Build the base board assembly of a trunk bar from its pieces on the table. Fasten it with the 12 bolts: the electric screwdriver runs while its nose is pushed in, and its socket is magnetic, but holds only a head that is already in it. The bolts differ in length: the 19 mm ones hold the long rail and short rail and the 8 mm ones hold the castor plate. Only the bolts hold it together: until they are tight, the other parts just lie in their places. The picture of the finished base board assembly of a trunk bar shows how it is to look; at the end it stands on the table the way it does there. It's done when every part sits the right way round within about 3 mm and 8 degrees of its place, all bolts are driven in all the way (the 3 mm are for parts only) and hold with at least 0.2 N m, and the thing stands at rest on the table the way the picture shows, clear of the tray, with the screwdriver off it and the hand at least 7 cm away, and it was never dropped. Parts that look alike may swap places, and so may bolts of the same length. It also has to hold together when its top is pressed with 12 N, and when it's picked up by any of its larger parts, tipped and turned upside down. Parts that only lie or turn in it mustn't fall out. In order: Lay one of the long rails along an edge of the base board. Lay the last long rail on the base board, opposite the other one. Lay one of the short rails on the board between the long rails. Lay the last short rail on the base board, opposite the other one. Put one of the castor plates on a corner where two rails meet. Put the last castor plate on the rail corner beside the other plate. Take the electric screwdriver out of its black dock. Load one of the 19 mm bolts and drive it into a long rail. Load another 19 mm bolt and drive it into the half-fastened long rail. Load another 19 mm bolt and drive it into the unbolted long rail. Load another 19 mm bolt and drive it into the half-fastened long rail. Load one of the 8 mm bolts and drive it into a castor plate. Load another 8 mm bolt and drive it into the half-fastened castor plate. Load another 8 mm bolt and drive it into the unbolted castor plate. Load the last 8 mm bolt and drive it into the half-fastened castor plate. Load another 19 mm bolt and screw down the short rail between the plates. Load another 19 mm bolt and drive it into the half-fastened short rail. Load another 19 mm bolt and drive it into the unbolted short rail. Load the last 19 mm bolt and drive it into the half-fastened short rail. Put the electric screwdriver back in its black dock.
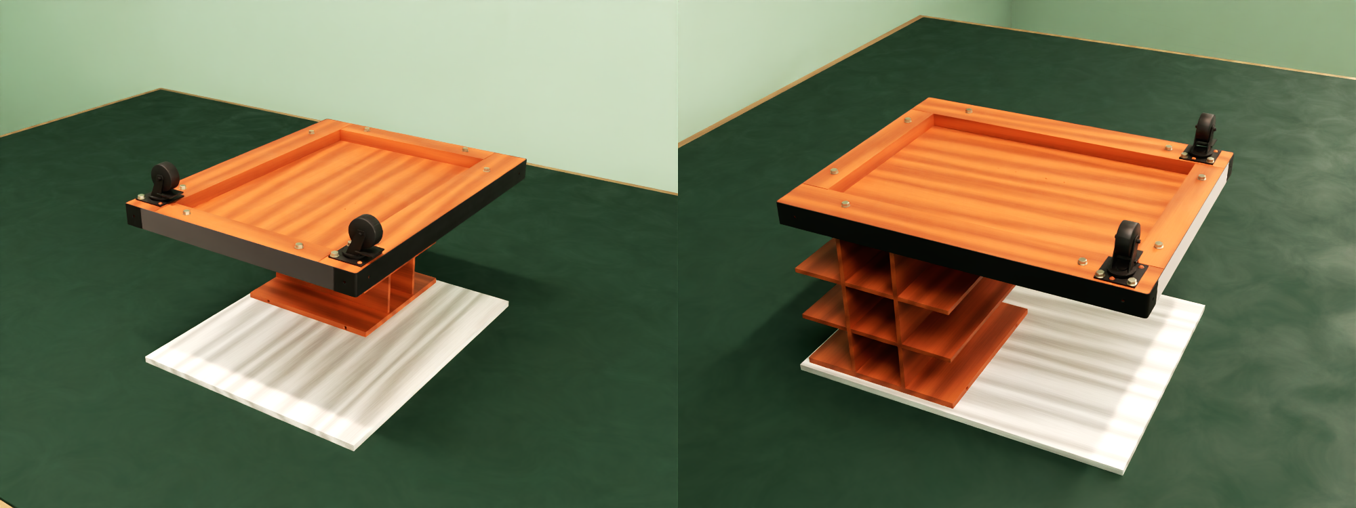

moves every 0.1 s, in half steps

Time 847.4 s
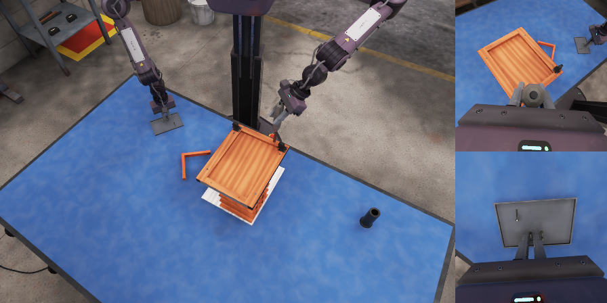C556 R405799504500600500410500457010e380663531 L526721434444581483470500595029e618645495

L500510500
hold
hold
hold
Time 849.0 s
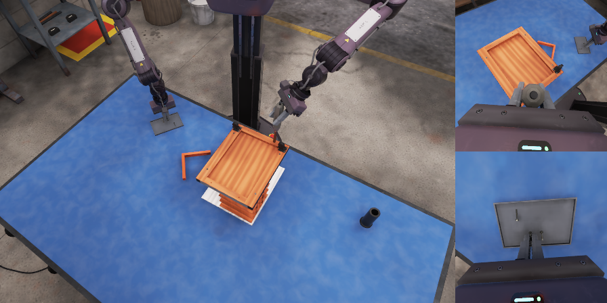C556 R405799504500600500410500457004e380663531 L526721434444581483470500595029e618646495

R501502502500500500497 L499508502
R501502502500500500500
L499508502
R501502502500500500507
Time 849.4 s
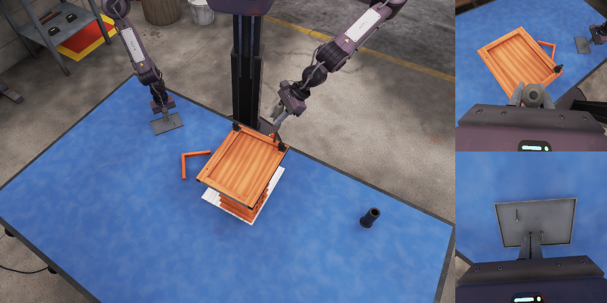C556 R405799504500600500410500457001e380663531 L526721434444581483470500595029e618646495

R499498502500500500507
R499496502
R500488500
R502480501
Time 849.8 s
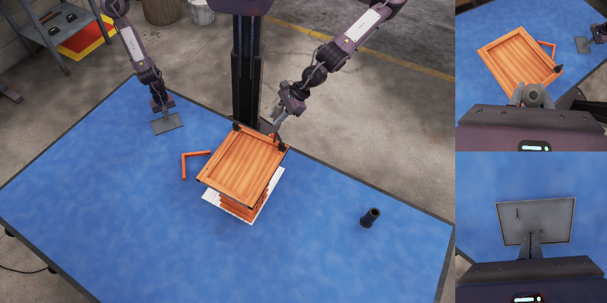C556 R405797504500600500410500457002e380662531 L526722434444581483470500595029e618646495

R502476501
R500476500500500500507
R500482500 L499508502
R500492500
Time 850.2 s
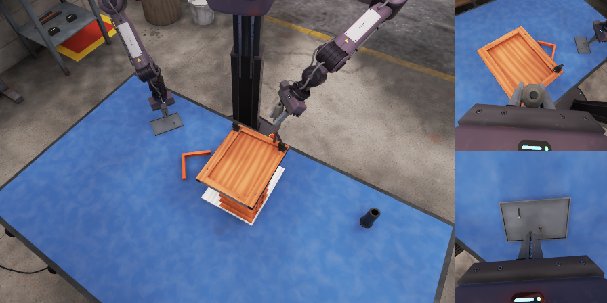C556 R405793504500600500410500457002e378659533 L526722434444581483470500595029e618646495

hold
hold
hold
hold
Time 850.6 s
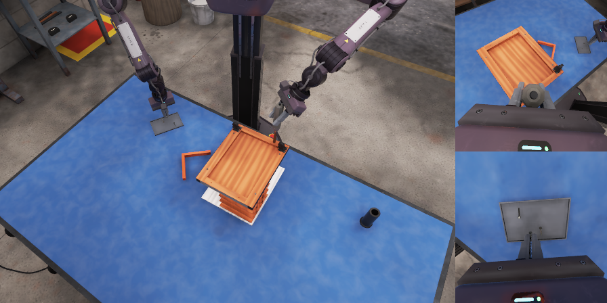C556 R405793504500600500410500457002e378659533 L526722434444581483470500595029e618646495

hold
hold
hold
L499508502
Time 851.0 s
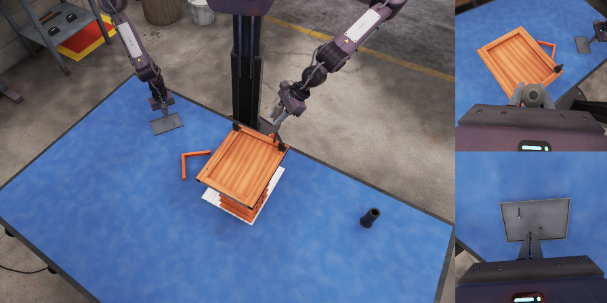C556 R405793504500600500410500457002e378659533 L526722434444581483470500595029e618646495

hold
hold
hold
hold
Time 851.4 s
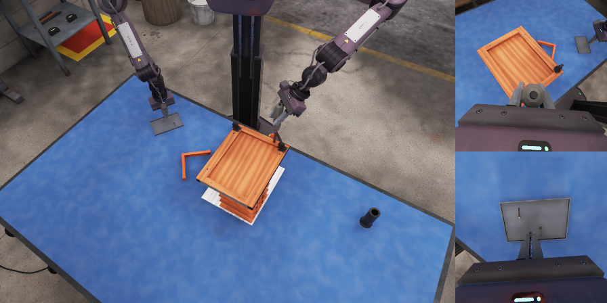C556 R405793504500600500410500457002e378659533 L526722434444581483470500595029e618646495

hold
hold
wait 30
R500494500 L500500500
R499486502 L500490500
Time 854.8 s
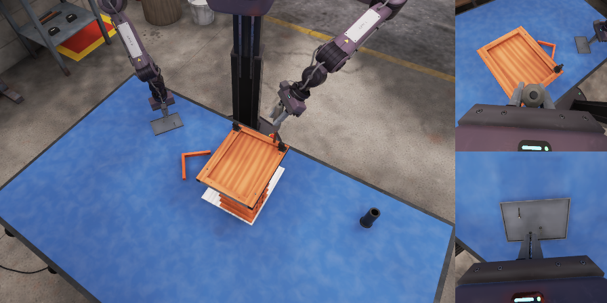C556 R405792504500600501410500457002e377659533 L526722434444581483470499595029e618646495

R502472499 L501472502498500499500
R505458497498500499500 L501448502
R512450487491500495500 L498432501500500500500
R524450470481500488500 L490434505
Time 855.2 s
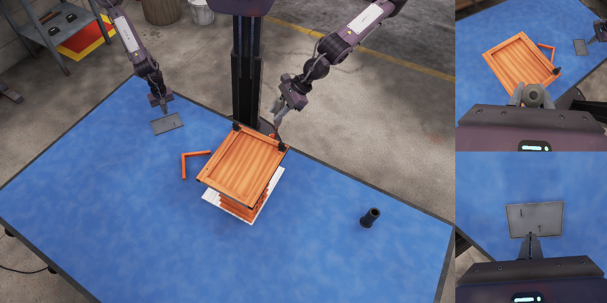C556 R406784502501600498410500457002e374654537 L526712433444581483470500595029e619643496

R536452450470500483500 L465440504
R544454438462498480500 L435454501
R548456431458498479500 L412468501
R547456426455500476500 L402476500
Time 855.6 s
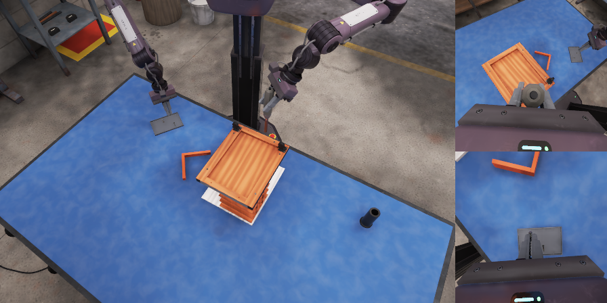C556 R416774489515595472410501456002e372650544 L513702434444581483470500596029e613646488

R547458426455500476500 L398482500
R550460430455498476500 L396482504
R553462428453498475500 L398484505
R554464426451500477500e516536475 L401490504e417514442
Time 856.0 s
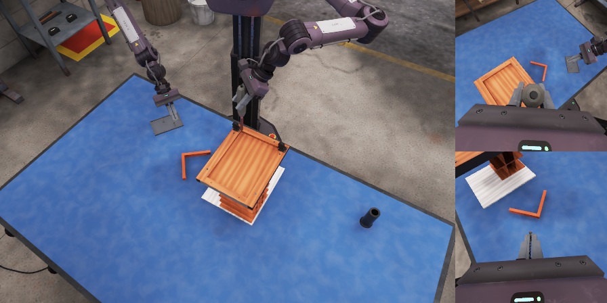C556 R426765472531576443411502455002e372653546 L490699433444581483470500595029e597653473

R554466426451500477500 L401496504
R554468424451498475500 L401500504
R554474424451498475500 L401506504
R554476426451500477500 L401510504
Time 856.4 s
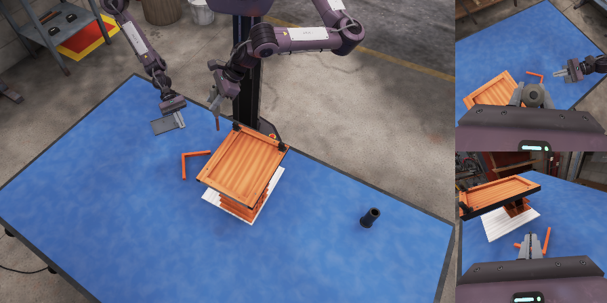C556 R437759455543544421412502453002e379665539 L468700434444581483470500595029e577656464

R552478432453500477500 L407510503
R548482439458500479500 L415510504
R540488451469500484500 L436516504498500501500
R533494460482502490500 L461524503
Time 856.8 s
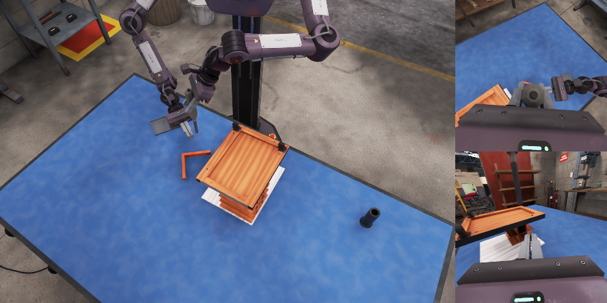C556 R446755442547514413412501452002e394682533 L450703434444581483471500596029e560658460

R524496470491502495500 L484528504
R518498480 L497526503
R510500486 L504522501e499504502
R506500493 L504512501
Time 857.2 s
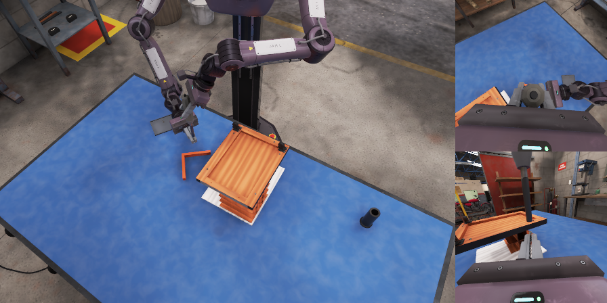C556 R450755435547507412412501453002e399686531 L446710434444581482470500596029e558660461

L504502501
R502498501
hold
hold
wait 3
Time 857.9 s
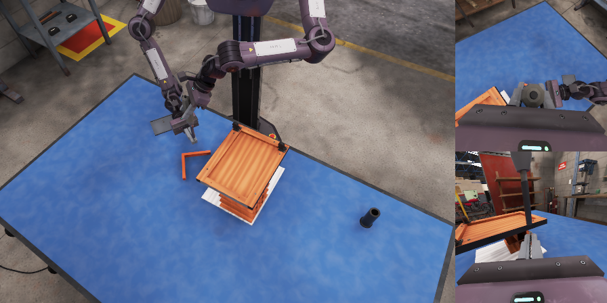C556 R451755435547507412412501453002e400686530 L446711434444581482470500595029e558660461

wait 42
L501498502
L501506502
L503514503
L503514503
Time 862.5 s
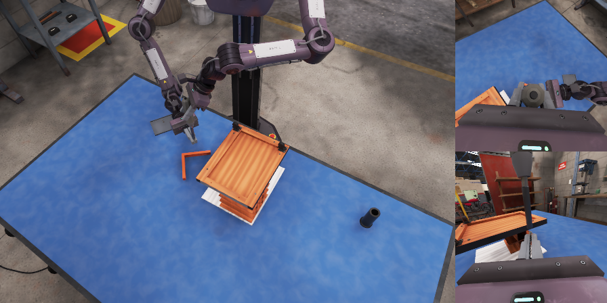C556 R451755435547507412412501453002e400686530 L446713434444581482470500596029e558661462

L503508503
L503504503
L503502503
hold
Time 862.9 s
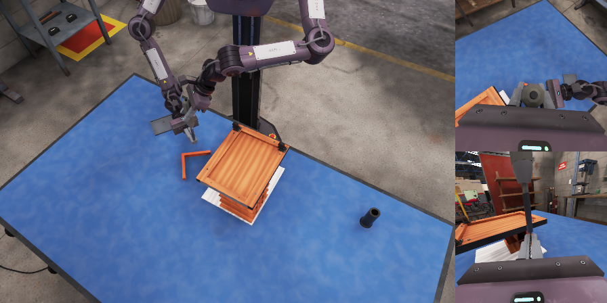C556 R451755435547507412412501453002e400686530 L446715434444581482470500596029e558662462

L504498501
L503498503
L501498502
L501498502
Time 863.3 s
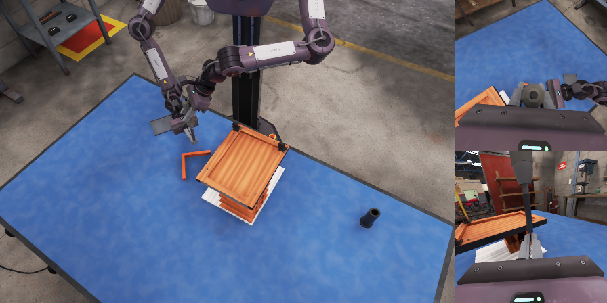C556 R451755435547507412412501453002e400686530 L446715434444581482470500595029e558662462

hold
L503498503
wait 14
L502500501
L504504501
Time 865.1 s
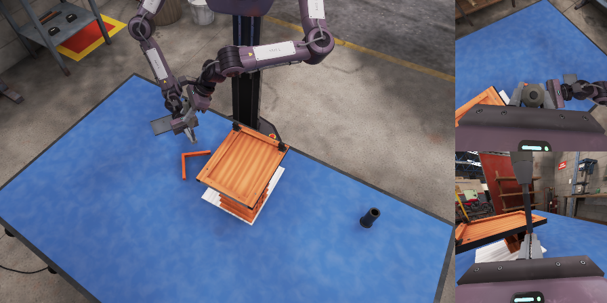C556 R451755435547507412412501453002e400686530 L445715434444581483470500596029e558662462

L503506503
L503508503
L503510503
R504492501498500499507
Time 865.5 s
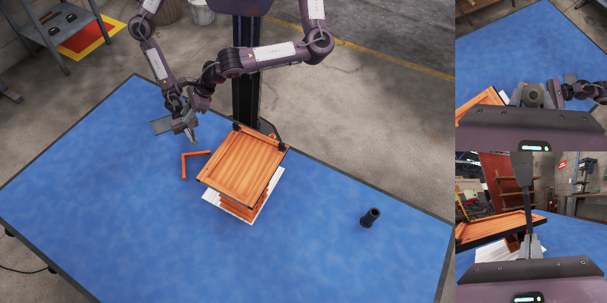C556 R451756435547508412412501453003e399686530 L446716434444581482470500596029e558662462

L503508503
hold
hold
hold
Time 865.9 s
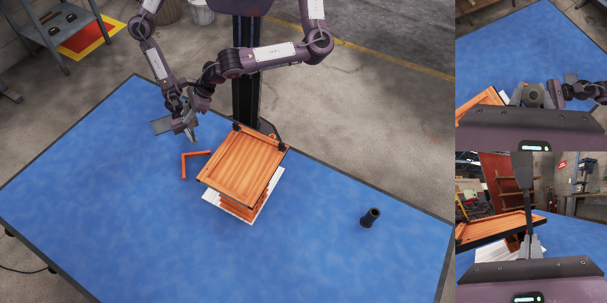C556 R451755435547508412412501453002e399686530 L446717434444581482470500595029e558663462

hold
hold
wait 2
L503502503
L503500503
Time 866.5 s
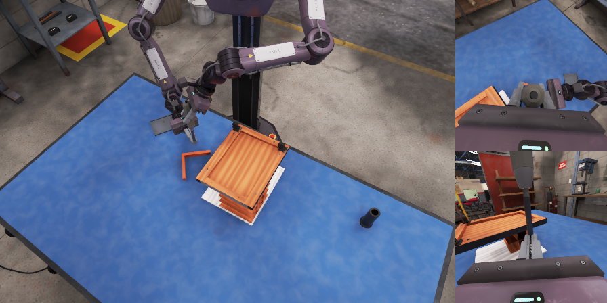C556 R451755435547507412412501453002e399686530 L446717434444581482470500595029e558663462

L503496503
R501496502 L501496502
L501496502
hold
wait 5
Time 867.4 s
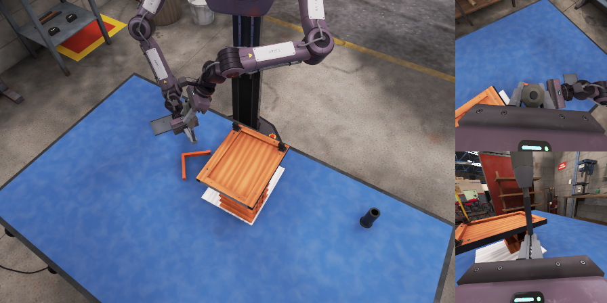C556 R451755435547507412412501453002e400686530 L445716434444581482470500596029e558662462

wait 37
R501498502500500500515
R501498502500500500508
hold
hold
hold
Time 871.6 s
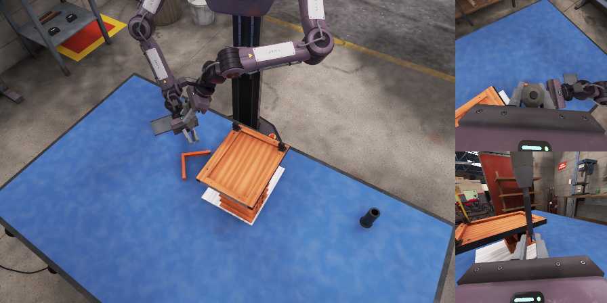C556 R450755435547507412412501453013e399686530 L445716434444581482470500596029e558662462

R504498501499500502497
R503498503
R499496510
R492496520502500501500
